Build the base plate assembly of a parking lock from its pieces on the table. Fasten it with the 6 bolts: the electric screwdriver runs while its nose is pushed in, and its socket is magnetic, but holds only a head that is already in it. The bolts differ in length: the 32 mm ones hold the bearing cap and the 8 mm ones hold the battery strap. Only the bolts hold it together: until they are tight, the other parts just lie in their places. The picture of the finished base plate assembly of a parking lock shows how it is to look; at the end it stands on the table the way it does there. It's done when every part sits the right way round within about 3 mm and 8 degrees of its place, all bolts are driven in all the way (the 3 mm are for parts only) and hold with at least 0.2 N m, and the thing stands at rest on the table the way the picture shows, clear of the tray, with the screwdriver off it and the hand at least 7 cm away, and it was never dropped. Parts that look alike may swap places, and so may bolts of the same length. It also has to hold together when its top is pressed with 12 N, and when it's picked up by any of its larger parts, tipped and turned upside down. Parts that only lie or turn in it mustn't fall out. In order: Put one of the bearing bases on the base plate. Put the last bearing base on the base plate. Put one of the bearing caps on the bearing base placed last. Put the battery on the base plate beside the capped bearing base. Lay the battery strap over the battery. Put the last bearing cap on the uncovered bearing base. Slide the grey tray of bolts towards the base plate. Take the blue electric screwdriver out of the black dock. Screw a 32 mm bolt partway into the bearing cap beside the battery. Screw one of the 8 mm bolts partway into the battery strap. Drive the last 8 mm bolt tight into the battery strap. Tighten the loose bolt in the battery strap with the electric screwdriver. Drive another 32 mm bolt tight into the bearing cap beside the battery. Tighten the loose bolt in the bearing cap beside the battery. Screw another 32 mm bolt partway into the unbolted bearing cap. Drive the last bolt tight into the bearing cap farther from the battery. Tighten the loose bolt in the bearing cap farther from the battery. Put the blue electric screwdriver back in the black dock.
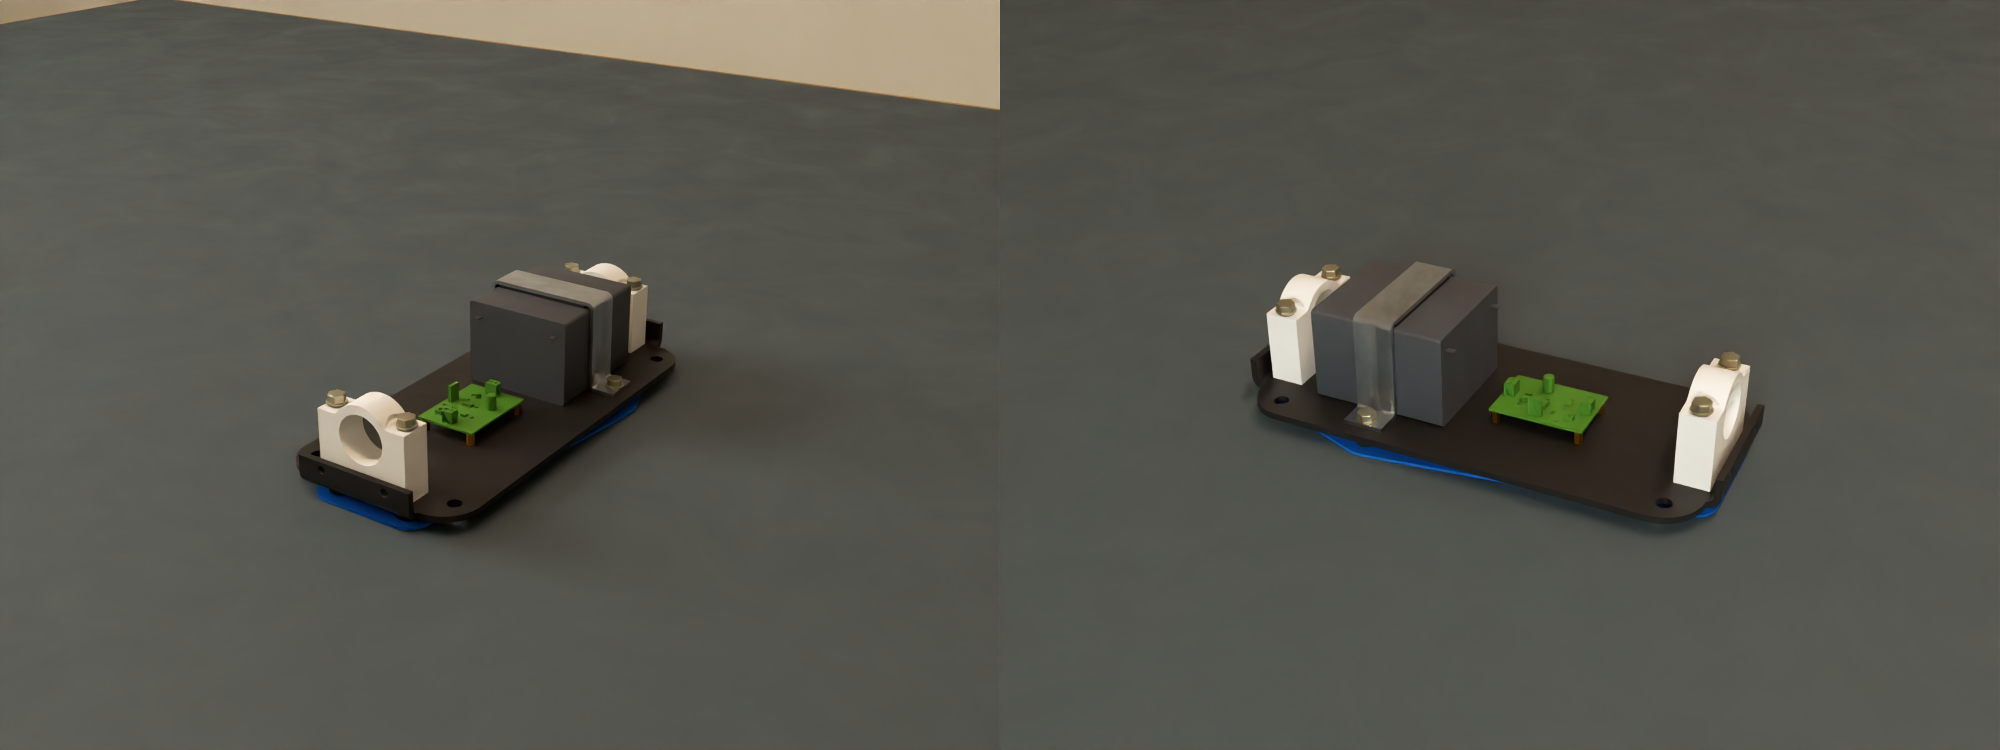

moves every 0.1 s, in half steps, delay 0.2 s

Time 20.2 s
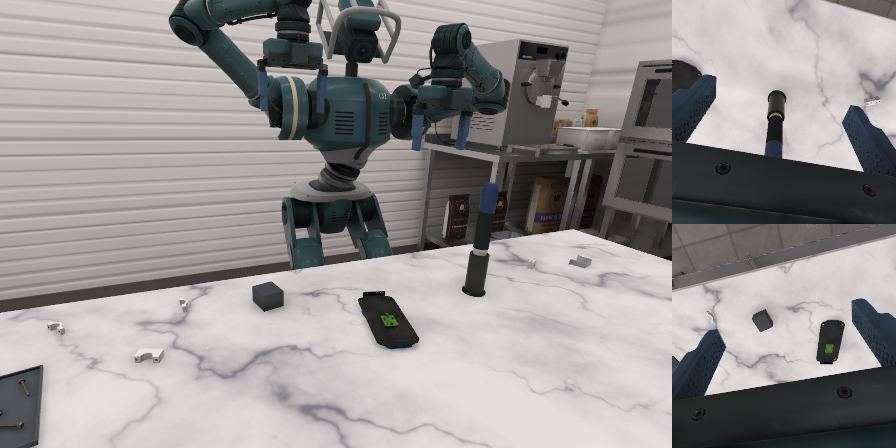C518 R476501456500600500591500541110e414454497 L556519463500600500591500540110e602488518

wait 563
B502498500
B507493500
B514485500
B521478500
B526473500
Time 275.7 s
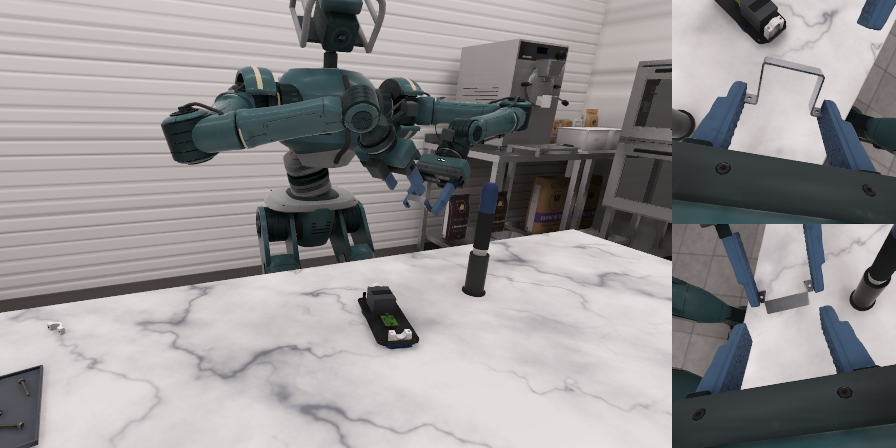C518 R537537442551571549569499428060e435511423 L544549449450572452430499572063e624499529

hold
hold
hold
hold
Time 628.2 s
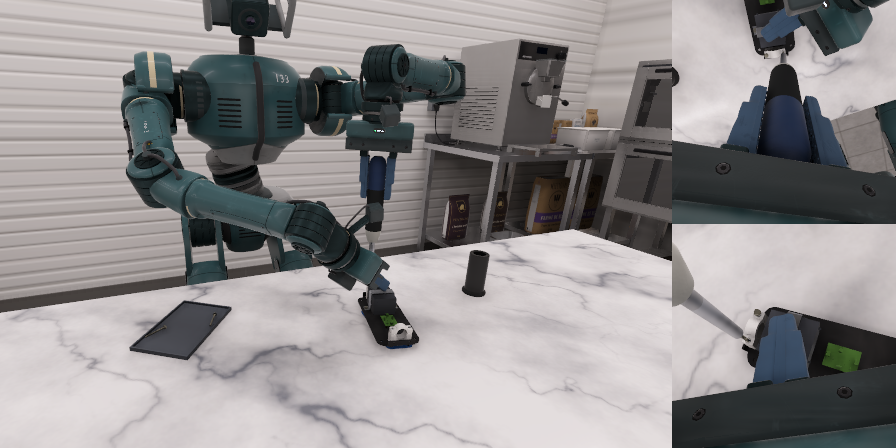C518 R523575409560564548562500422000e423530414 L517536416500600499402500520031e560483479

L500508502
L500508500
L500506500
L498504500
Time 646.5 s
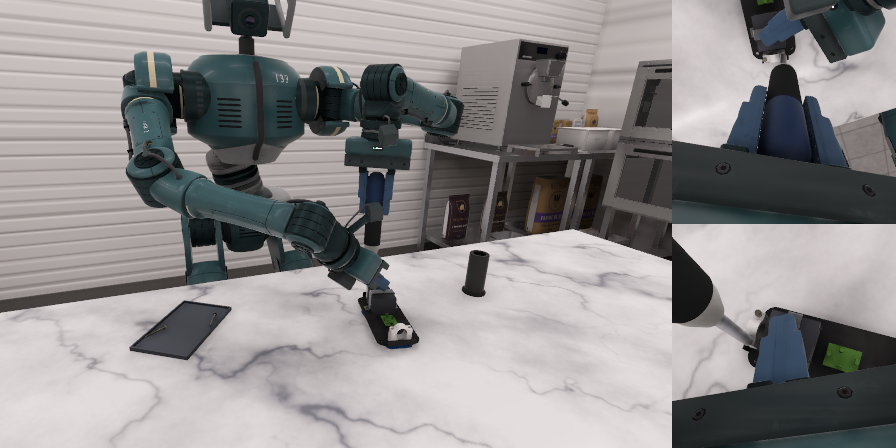C518 R523575409560564548562499422000e423530414 L517543416500600499402500520031e560501477

hold
hold
hold
hold
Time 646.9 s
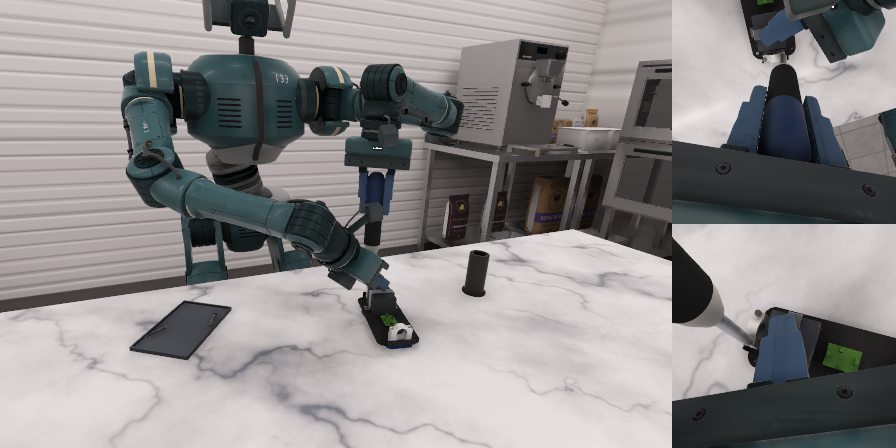C518 R523575409560564548562499422000e423530414 L517543416500600499402500519031e560501477

hold
hold
hold
hold
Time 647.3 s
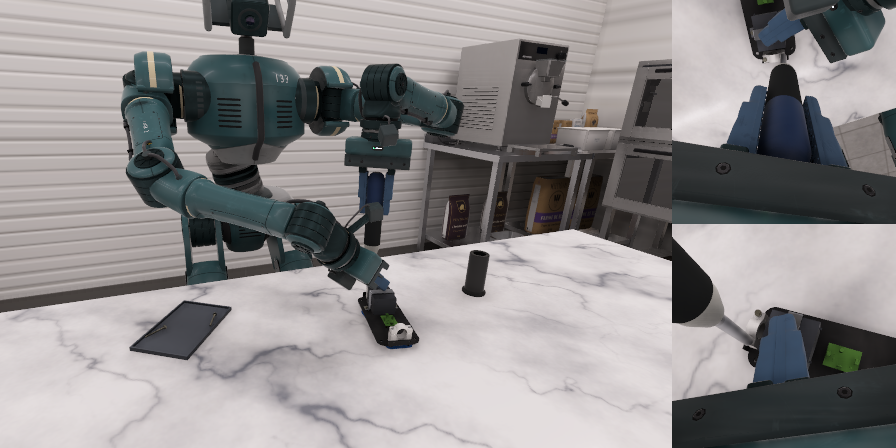C518 R523575409560564548562499422000e423530414 L517543416500600499402500519031e560501477

hold
hold
hold
hold
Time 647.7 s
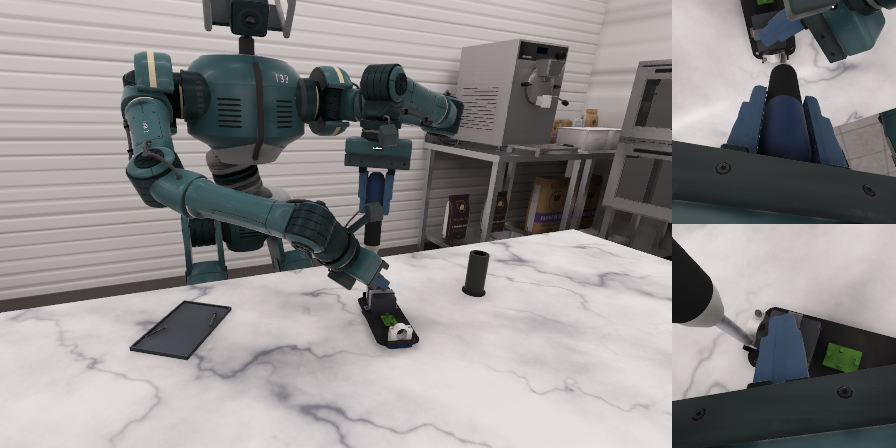C518 R523575409560564548562499422000e423530414 L517543416500600499402500519031e560501477

hold
hold
R500504500
R500506500 L500510500
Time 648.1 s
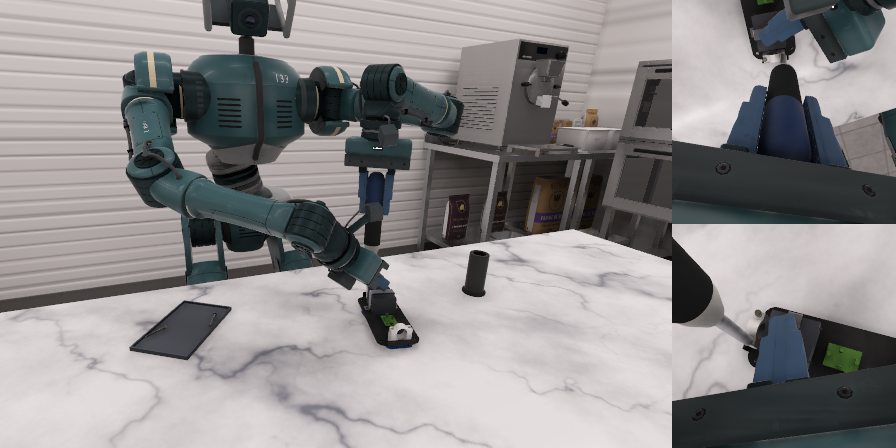C518 R523575409560564548562499422000e423530414 L517543416500600499402500519031e560501477

R500508498 L500508500
R502506498 L500502500
R500506500 L500496500
L502492500
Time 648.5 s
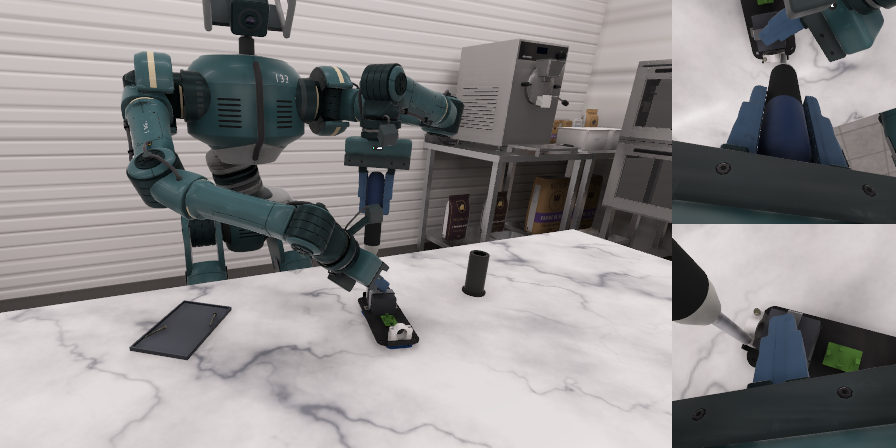C518 R523576409560564548562499422000e423530414 L517543416500600499402500519031e560501477

L502488500
L504478500
R498504500 L510476501
R500498500 L518486504
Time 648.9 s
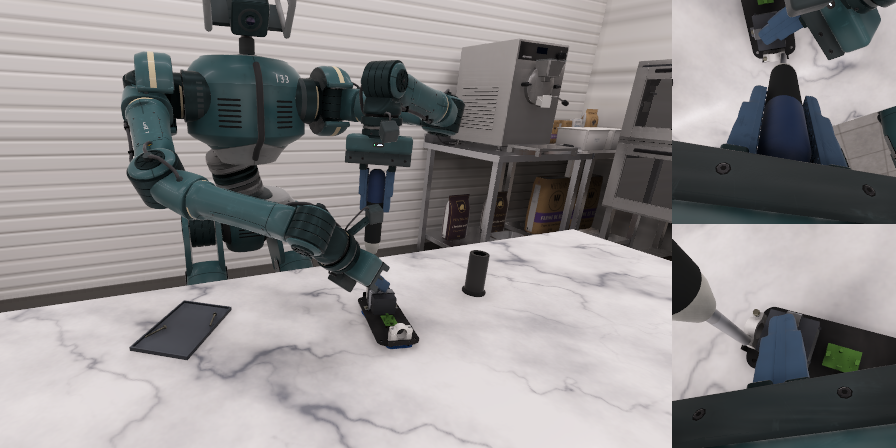C518 R524576409560564548562499422000e423530414 L518540416500600499402500520031e560500478

R500496500 L523492506
L525496507
L520498504
L514498501
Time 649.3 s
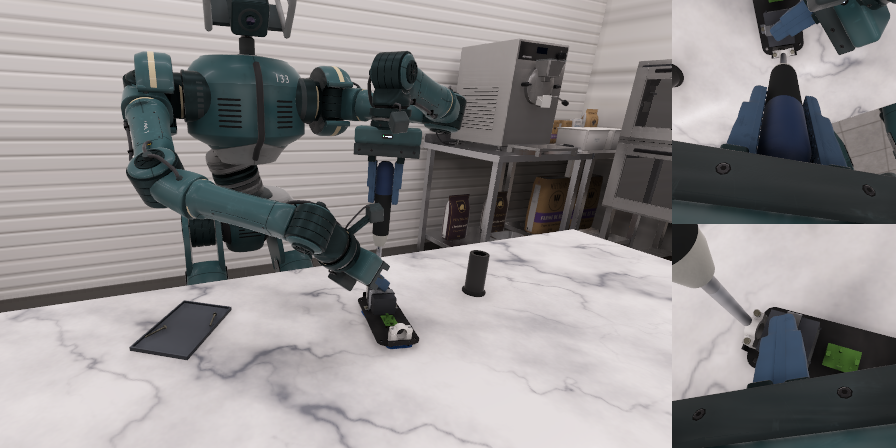C518 R523575409560564548562500422000e423530414 L522538417500600499402500520031e562499480

L508498501
hold
hold
hold
